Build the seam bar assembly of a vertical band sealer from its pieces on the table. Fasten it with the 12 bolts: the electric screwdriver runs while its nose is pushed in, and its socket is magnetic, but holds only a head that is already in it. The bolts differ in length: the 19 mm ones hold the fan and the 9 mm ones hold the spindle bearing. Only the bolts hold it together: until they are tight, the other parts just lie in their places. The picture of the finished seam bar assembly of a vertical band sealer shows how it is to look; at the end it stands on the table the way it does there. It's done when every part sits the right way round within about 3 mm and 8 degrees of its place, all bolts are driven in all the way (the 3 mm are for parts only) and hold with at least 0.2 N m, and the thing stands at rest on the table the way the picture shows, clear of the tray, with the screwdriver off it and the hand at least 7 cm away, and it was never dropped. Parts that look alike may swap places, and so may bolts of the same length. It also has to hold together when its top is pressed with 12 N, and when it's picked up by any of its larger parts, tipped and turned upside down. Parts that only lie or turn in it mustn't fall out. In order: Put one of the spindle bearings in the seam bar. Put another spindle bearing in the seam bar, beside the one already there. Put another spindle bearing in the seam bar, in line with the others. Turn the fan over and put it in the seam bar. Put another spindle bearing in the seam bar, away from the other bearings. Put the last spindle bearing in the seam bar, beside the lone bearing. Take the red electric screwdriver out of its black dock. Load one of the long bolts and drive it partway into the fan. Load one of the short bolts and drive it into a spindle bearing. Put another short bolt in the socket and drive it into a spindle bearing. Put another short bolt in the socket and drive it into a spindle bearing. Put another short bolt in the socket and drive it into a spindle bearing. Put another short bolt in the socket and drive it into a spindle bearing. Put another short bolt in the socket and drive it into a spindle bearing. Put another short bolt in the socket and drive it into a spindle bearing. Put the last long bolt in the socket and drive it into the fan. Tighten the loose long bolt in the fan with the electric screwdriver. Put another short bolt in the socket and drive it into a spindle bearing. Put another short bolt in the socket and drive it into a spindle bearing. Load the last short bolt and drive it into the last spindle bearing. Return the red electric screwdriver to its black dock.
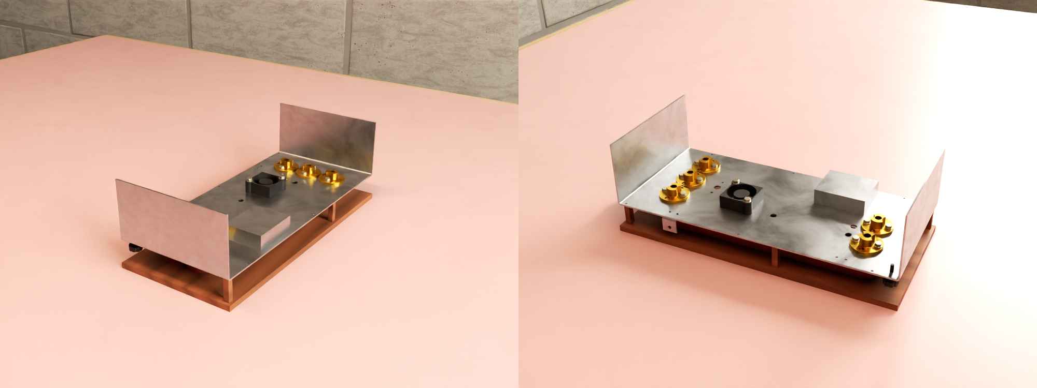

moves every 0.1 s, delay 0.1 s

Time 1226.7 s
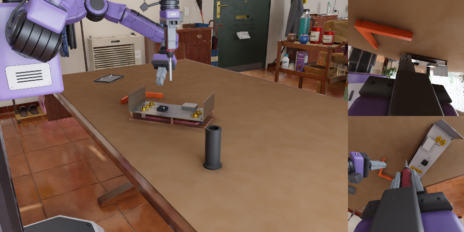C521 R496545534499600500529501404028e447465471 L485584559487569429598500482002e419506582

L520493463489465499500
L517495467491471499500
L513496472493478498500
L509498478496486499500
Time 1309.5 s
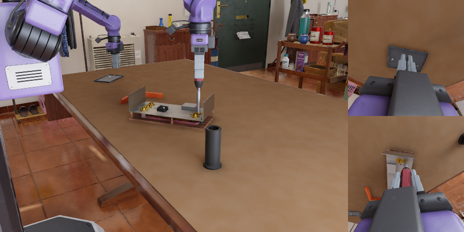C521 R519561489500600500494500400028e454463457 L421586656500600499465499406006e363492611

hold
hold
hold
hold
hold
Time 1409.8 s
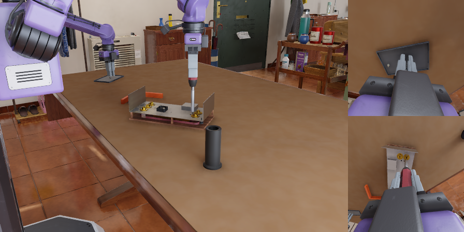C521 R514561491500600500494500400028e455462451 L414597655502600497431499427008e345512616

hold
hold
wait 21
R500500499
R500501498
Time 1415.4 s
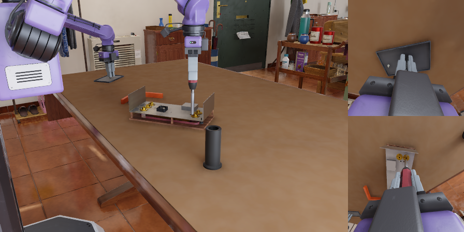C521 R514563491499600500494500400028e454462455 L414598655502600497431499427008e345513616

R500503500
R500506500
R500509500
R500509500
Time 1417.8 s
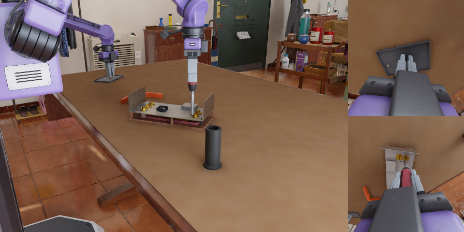C521 R514564491500600500494500400028e454462456 L413598655502600497431499427008e345513616

hold
hold
hold
hold
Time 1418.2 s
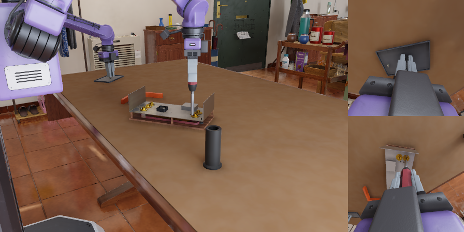C521 R514564491500600500494500400028e454462456 L413598655502600497431499427008e345513616

hold
hold
R501507499
hold
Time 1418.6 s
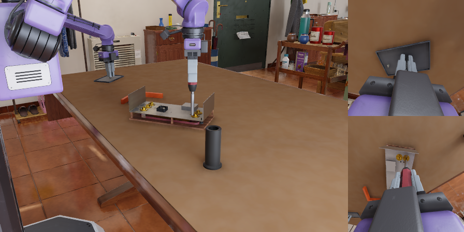C521 R514564491500600500494500400028e454463456 L413598655502600497431499427008e345513616

hold
hold
hold
hold
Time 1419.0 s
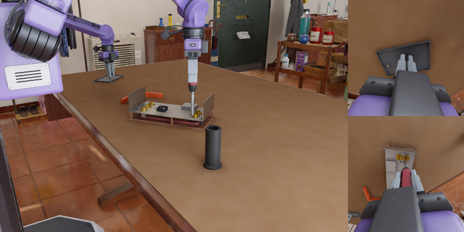C521 R514564491500600500494500400028e455463456 L413598655502600497431499427008e345513616

R500507500
hold
hold
hold
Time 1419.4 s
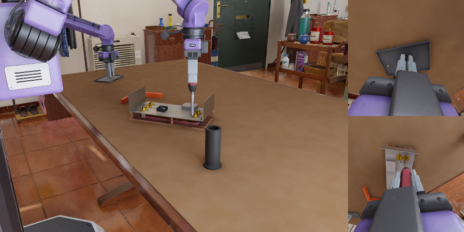C521 R514565491500600500495500400028e454463456 L413598655502600497431499427008e345513616

hold
hold
hold
hold
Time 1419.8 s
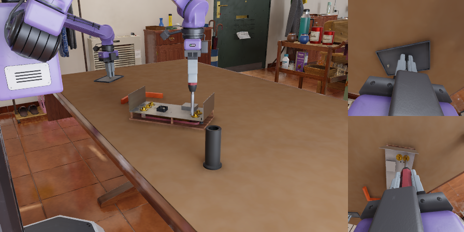C521 R514565491500600500494500400028e454463456 L413598655502600497431499427008e345513616

hold
hold
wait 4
Re496502513
hold
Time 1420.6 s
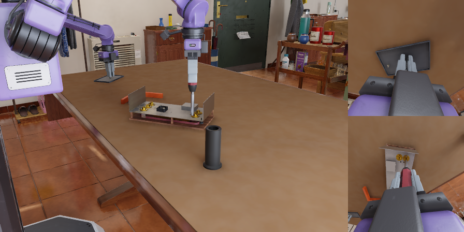C521 R514565491500600500494500400028e454463457 L413598655502600497431499427008e345513616

hold
hold
hold
R500506500
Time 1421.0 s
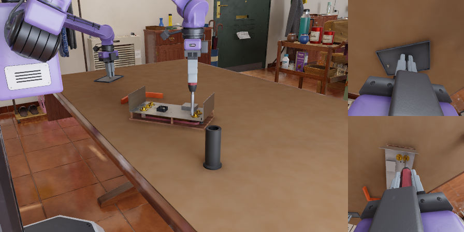C521 R514565491500600500494500400028e453463459 L413598655502600497431499427008e345513616

R500504499
R500502500
R500499500
R500496500
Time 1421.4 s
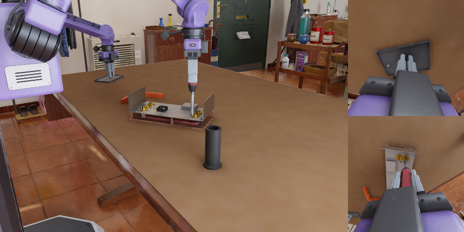C521 R514564491500600500494500400028e453462459 L413598655502600497431499427008e345513616

R500494500
R500492500
R500488500
R499488500
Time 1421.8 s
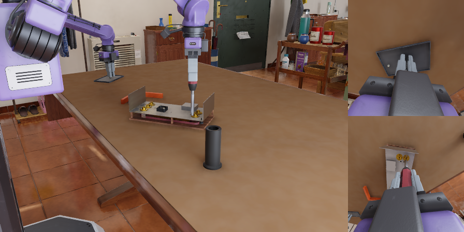C521 R515563491499600500494500400028e452462458 L414598655502600497431499427008e345513616

R499492500
hold
hold
hold
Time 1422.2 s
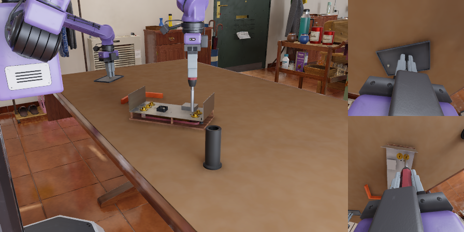C521 R514560491500600500494500400028e451461458 L414598655502600497431499427008e345513616

hold
hold
hold
hold
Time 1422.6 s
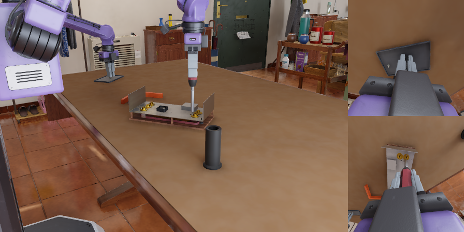C521 R514560491500600500494500400028e451461458 L414598655502600497431499427008e345513616

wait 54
L500501500500501500500
L500502500500503500500
L501504501500504500500
L501506501
L501506501500502500500
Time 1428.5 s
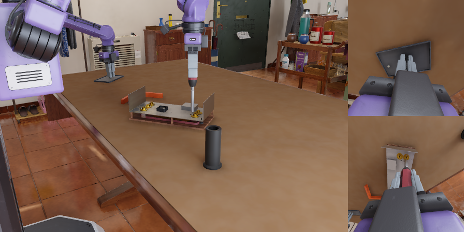C521 R514560491500600500494500400028e451461458 L414599656502600497429499429008e346513616

L500506501
L500505500
L500504500
L500503500
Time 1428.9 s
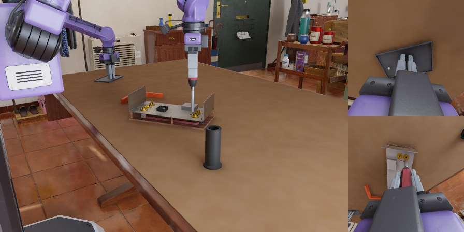C521 R514560491500600500494500400028e451461458 L414601656501600497428499430008e347513616

L500503500
hold
L500500500
hold
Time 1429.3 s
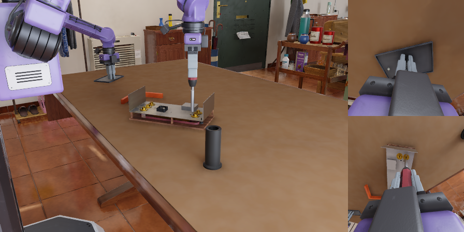C521 R514560491500600500494500400028e451461458 L414601656502600497428499430008e347513617

hold
hold
hold
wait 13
L500500500500500500503
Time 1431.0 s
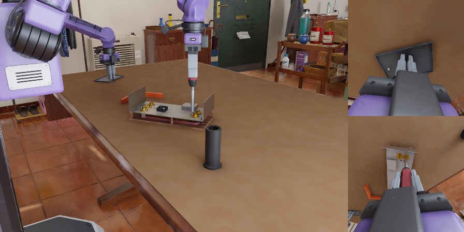C521 R514560491500600500494500400028e451461458 L414601656502600497428499430008e347513616

L500500500500500500503
L500500500500500500496
hold
hold
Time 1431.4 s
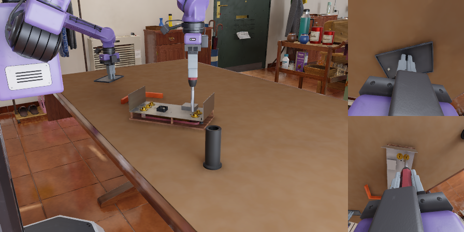C521 R514560491500600500494500400028e451461458 L414601656501600497428499430004e347513617

hold
L499500500500500500495
hold
hold
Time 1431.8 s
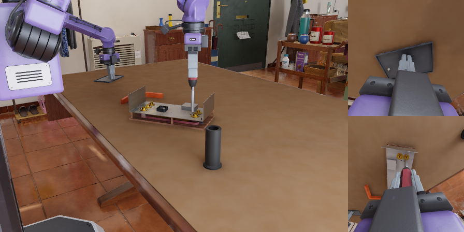C521 R514560491500600500494500400028e451461458 L414601656501600497428499430002e347513616

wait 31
R499498502 L500499500
R497497506500499500500 L500498500
R494493514500497500500 L500495500
R490489523500494500500 L500492500
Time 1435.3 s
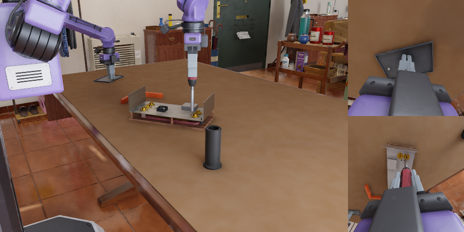C521 R514560493500600500495500400028e450461458 L414600656501600497428499430002e347513616

R486484533500492500500 L501489498501499500500
R481481541500490500500 L504487495502496501500
R479479547500489500500 L508487488503491503500
R478478551500488500500 L514488479505484506500
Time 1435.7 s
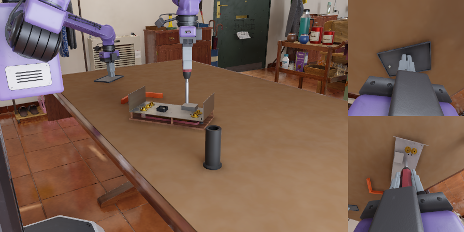C521 R508554505500600500506500400028e447461462 L415597654501600499431499427002e346511616

R478477553501488500500 L521490470507477510500
R477477554501488500500 L527493460508470513500
R477479551500488500500 L530494454508466515500e561468492
R479483546500489501500e503507511 L530496451507464517500
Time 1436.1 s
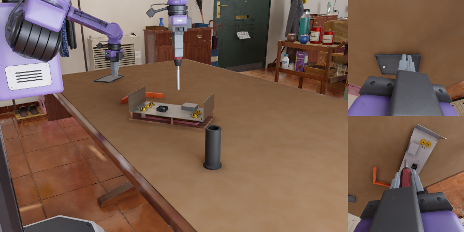C521 R501547522500600500519500402028e444462468 L423594643487599505456499410002e359502615

R483487539500491501500 L531496449506463518500
R487492529501493500500 L532495447504462518500
R492496520501496500500 L533495444502462519500
R495500510 L533494443499462519500e567504471
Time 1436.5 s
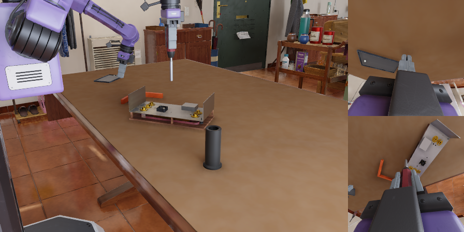C521 R496544533500600500528500404028e445464471 L433592626465594500497499400002e384496608

R497501505500499500500 L533494442497462518500
L534494440495462518500
L536494439493462517500
L537494439491463517500
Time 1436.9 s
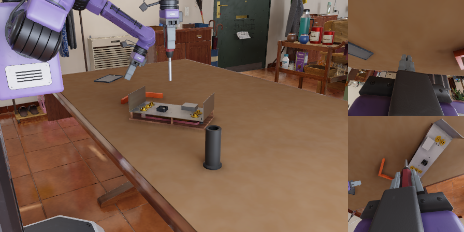C521 R496545534500600500529500404028e445465472 L444590607450584478539499408002e403500598

L539493440490463516500e532534481
L539493441488462514500
R500499500 L540493443486462513500
L540493445485462512500
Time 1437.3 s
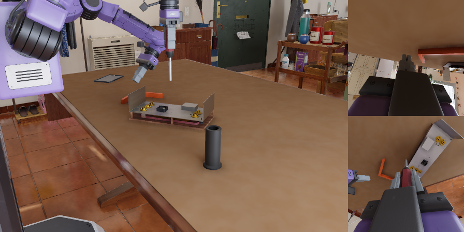C521 R496545534500600500529500404028e445464472 L457588587452571448573499432002e412511592

L542492445483462510500
L543491445483461508500
L545491444482461507500
L546490445481461505500
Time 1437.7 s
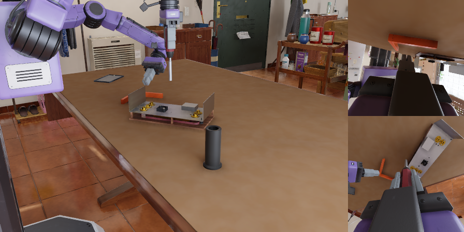C521 R496545534500600500529500404028e445464472 L471586569473554420595500468002e414517591

L546491447481461503500
L545491450482462500500
L541493455484466499500
L535494460487471498500
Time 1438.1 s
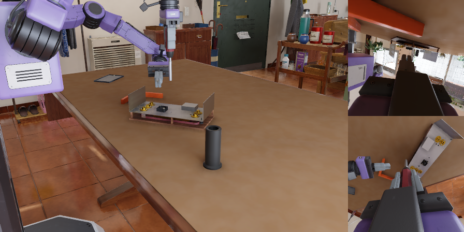C521 R496545534500600500529500404028e445464472 L486583551508535407600500509002e413517593

L527496468490478498500
L518497477494486498500
L511499485497492498500
L506500491499496499500
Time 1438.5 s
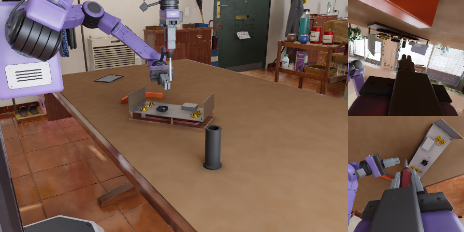C521 R496545534500600500529500404028e445464472 L493582542526527407596500528002e412517594

L503500494
hold
hold
hold
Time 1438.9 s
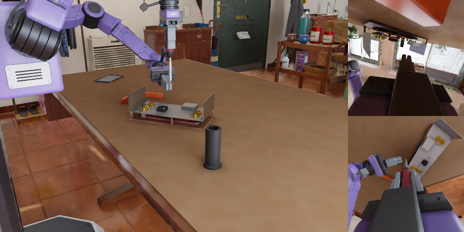C521 R496545534500600500529500404028e445464472 L494582540528526408596500529002e412517594

hold
hold
hold
hold
hold
hold
hold
hold
hold
R500499500
hold
hold
hold
hold
hold
hold
hold
hold
hold
R500499500
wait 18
R499499501
R499500503e504504499
R498500507
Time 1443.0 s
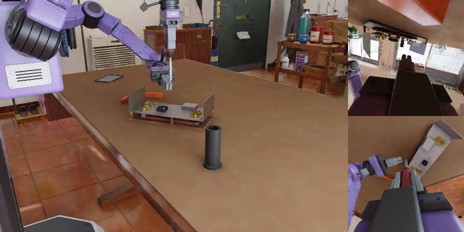C521 R496545535500600500529500404028e446465472 L494582540528526408596500529002e412517594

R497501510e508507501
R496502512
R496503512
R497503509
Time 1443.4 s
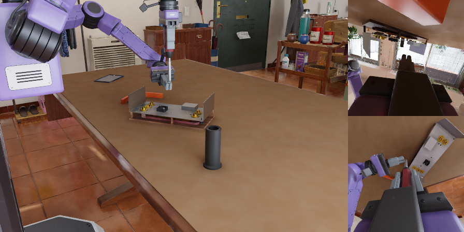C521 R495545538500600500529500404028e448467473 L494582540528526408596500529002e412517594

R497504506
R498504503
R499504501
hold
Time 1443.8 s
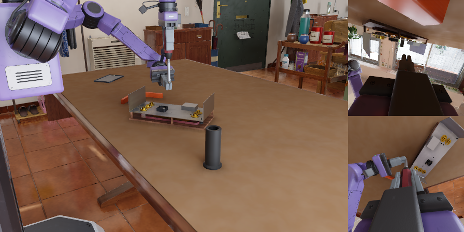C521 R494547540500600500529500404028e448468475 L494582540528526408596500529002e412517594

hold
L500499500
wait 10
R499499499
R499499498500498500500
R499499498500494500500
R500499499500488501500
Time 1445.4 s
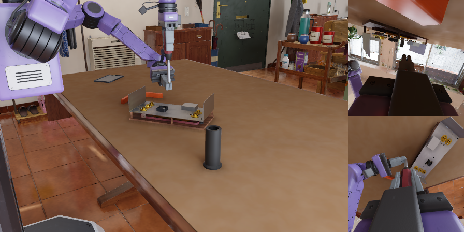C521 R494547540500600500530500404028e448467474 L494582540528526408596500529002e412517594

R500500499500483501500
R500501500500479501500
R500501500500477500500
R499500500500476500500
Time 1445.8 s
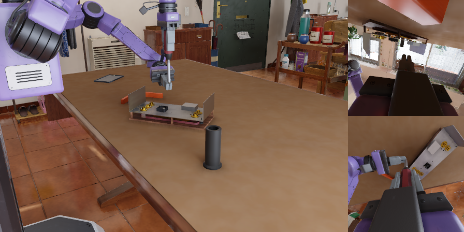C521 R495547540500600500547500412028e450468473 L494582540528526408596500529002e412517594

R499500499500476500500
R500500499500476500500
R500500499500476500500
R500500499500476501500
